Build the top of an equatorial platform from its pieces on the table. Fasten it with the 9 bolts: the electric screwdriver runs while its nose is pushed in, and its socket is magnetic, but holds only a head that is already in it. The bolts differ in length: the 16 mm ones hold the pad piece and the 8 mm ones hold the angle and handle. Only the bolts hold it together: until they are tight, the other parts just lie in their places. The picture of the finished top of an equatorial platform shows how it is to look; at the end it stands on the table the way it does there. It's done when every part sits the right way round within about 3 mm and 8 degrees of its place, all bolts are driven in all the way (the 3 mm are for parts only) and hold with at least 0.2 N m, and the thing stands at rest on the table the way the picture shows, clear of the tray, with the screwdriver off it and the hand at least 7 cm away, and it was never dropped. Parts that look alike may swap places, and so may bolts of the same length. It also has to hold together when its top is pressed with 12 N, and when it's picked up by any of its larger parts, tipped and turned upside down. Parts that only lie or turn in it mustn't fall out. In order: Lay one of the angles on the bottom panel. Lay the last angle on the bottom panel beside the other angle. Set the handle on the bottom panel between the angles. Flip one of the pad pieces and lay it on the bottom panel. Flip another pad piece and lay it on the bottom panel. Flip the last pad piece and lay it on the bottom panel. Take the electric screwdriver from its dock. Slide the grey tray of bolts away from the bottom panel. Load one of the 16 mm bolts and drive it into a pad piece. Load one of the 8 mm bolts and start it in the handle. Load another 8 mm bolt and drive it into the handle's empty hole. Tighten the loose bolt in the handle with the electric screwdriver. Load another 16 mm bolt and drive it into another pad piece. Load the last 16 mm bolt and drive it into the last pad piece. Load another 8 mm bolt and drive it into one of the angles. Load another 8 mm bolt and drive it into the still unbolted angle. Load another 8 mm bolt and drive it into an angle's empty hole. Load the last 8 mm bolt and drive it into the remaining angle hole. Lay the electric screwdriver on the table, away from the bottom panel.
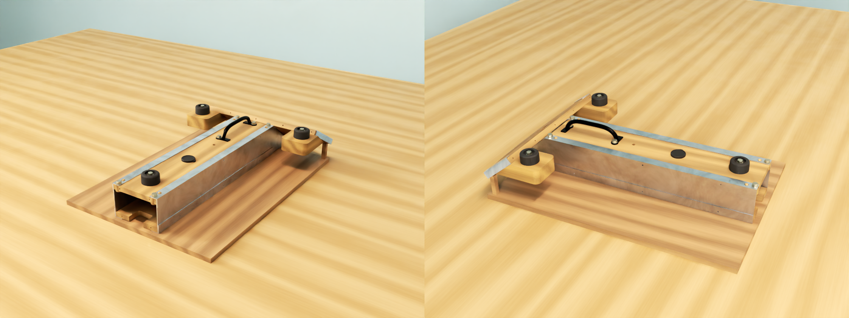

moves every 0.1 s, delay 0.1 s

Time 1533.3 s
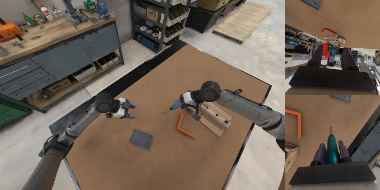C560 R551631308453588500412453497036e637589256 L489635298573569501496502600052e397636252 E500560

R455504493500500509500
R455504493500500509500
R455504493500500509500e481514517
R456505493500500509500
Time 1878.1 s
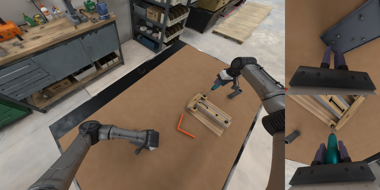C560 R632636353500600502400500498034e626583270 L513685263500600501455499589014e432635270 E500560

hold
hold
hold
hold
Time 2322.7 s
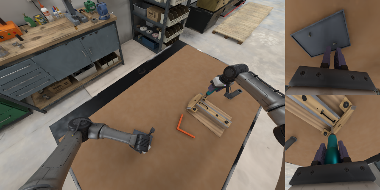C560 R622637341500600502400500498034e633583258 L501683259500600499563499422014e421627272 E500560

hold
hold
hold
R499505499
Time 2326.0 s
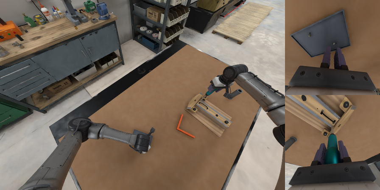C560 R622638341500600503400500499034e633583258 L501683259500600499563499422014e421627273 E500560

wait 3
R500502499
R500500499
R498499497501500498500
R495499495503500496500
R492500492505501494500
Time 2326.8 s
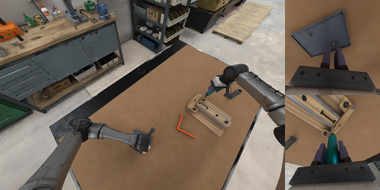C560 R621637340501600503400501498034e634583257 L501683259500600499563499422014e421627272 E500560

R490501490507501492500
R489501488508500492500
R488502488508500492500
R488502489507500492500
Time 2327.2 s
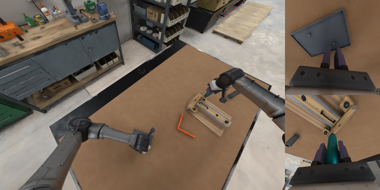C560 R617638336512598514401512500034e638582252 L501683259500600499563499422014e421627273 E500560

R489502490507500492500
R489503490507499492500
R489503490507499492500
R491501491506500493500
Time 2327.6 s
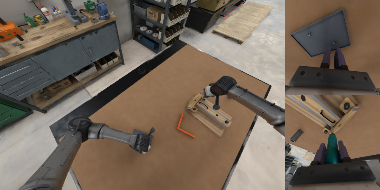C560 R612639331525593527403525502034e640583248 L501683259500600499563499422014e421627273 E500560

R494498494504501495500e501497499
R498496498
R501492501499500501500
R502491502498500502500
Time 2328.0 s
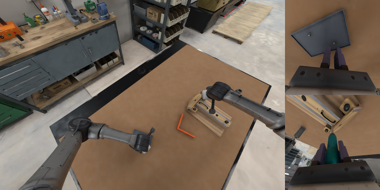C560 R609639328532589533405532504034e641583247 L501683259500600499563499422014e421627273 E500560

R503491503498500502500
R502494502
R500497501
hold
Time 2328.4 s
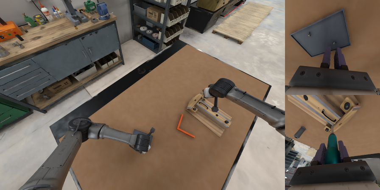C560 R610636329529591530405530503034e641581247 L501683259500600499563499422014e421627273 E500560

hold
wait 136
L500500500500500500497
L502502501500500500507
L504504503
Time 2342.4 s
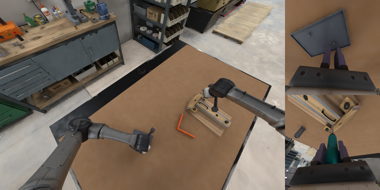C560 R610636329529591530405530503034e641581247 L501683259500600499563499422014e421627273 E500560

L506506505500499500500
L508509506500498500500
L507509505
L505507503
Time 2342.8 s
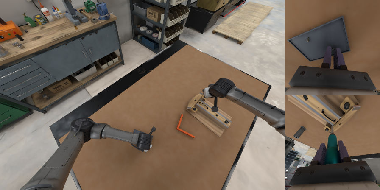C560 R610636329529591530405530503034e641581247 L503686261500600499564499423011e423628272 E500560

L502506501
L500505501
L500503500
hold
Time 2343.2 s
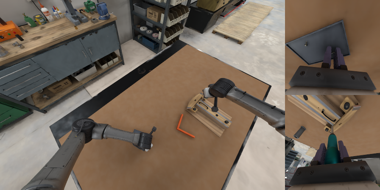C560 R610636329529591530405530503034e641581247 L504689261500600499564499423011e424629272 E500560

hold
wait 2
L500499501500499500500
hold
L500500500
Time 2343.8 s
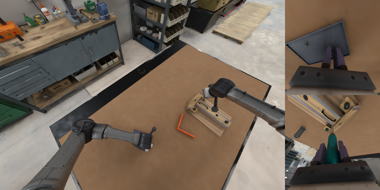C560 R610636329529591530405530503034e641581247 L504689262500600499565499424011e424629272 E500560

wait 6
L500499500
hold
L500499500
hold
hold
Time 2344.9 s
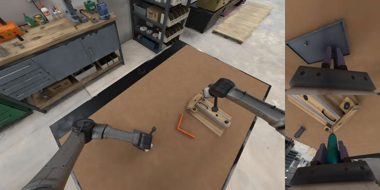C560 R610636329529591530405530503034e641581247 L504688261500600499565499424011e424629272 E500560

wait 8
L500500500500500500497
L500500500500500500507
hold
hold
L501500500500500500497
L501500500500500500497
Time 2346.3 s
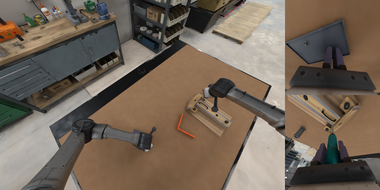C560 R610636329529591530405530503034e641581247 L504688261500600499565499424008e424629272 E500560

hold
L500500501
hold
hold
L500500500500500500497
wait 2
